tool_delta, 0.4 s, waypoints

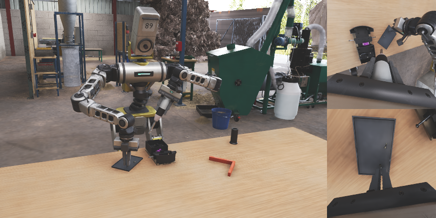R -156 612 1174, 0 100 1, 99 0 -10, 7. L 0 393 1328, -44 89 -16, -90 -44 -1, 36. Base. Camera 643, 1 28 96, 100 -3 0

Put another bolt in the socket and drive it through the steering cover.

R500500515500499500502 L499501499500500500490 B500500500
